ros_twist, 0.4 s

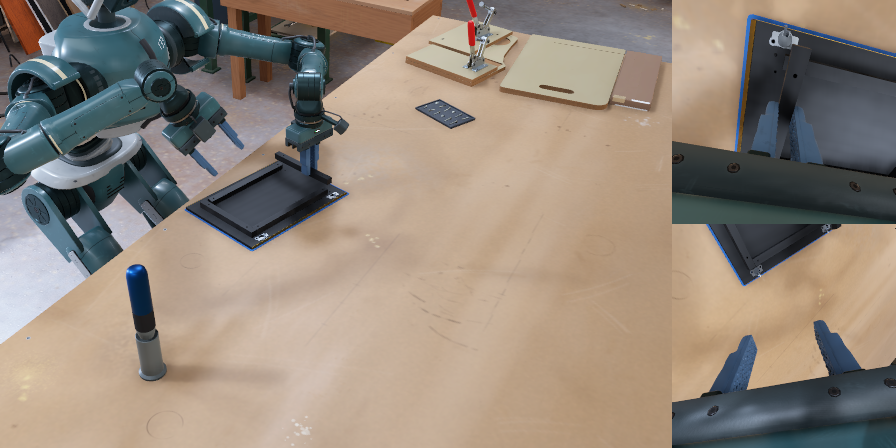R 458 -172 251, 33 43 -84, 33 78 53, 62. L 462 142 65, 0 0 -100, -23 -97 0, 14. Base. Camera 1249 -1188 991, -39 72 -58, 87 48 2

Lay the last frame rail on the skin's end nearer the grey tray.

right_twist: {linear: {x: 0.059, y: -0.223, z: 0.032}, angular: {x: -0.22, y: 0.38, z: -0.62}}
right_gripper: {position: 0.062}
left_twist: {linear: {x: -0.001, y: 0.001, z: 0.000}, angular: {x: 0.00, y: 0.00, z: 0.00}}
left_gripper: {position: 0.000}
cmd_vel: {linear: {x: 0.000, y: 0.000}, angular: {z: 0.000}}
